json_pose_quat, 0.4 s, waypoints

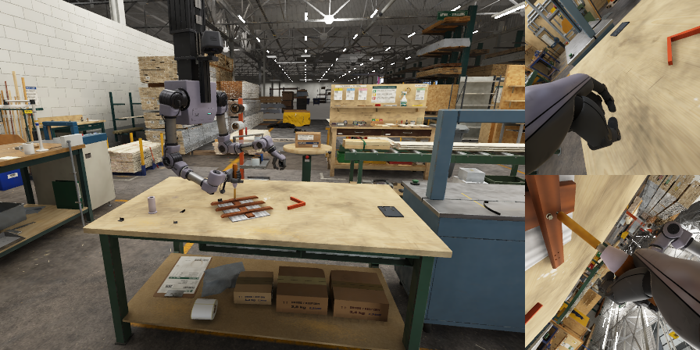R 383 -9 913, 73 68 -10, -69 72 -12, 0, tips 35 63 103, 21 37 68, 5 36 68, -11 32 64, -25 30 61. L 450 341 895, 0 0 -100, -99 -17 0, 1, tips 15 -35 109, 22 -58 110, 5 -44 74, -11 -40 66, -27 -37 59. Base. Camera 1264 -1452 1384, -45 85 -26, 88 47 0
{"right": {"position": [0.383, -0.009, 0.913], "rotation": [0.636, -0.313, 0.673, 0.209], "gripper": 0.000, "thumb": [0.035, 0.063, 0.103], "index": [0.021, 0.037, 0.068], "middle": [0.005, 0.036, 0.068], "ring": [-0.011, 0.032, 0.064], "little": [-0.025, 0.030, 0.061]}, "left": {"position": [0.450, 0.341, 0.895], "rotation": [0.000, 0.765, -0.644, -0.001], "gripper": 0.001, "thumb": [0.015, -0.035, 0.109], "index": [0.022, -0.058, 0.110], "middle": [0.005, -0.044, 0.074], "ring": [-0.011, -0.040, 0.066], "little": [-0.027, -0.037, 0.059]}, "base": [0.000, 0.000, 0.000]}

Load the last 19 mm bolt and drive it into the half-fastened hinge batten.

{"right": {"position": [0.383, -0.009, 0.909], "rotation": [0.641, -0.314, 0.669, 0.209], "thumb": [0.034, 0.065, 0.102], "index": [0.020, 0.045, 0.058], "middle": [0.007, 0.046, 0.058], "ring": [-0.010, 0.042, 0.053], "little": [-0.025, 0.039, 0.047]}}
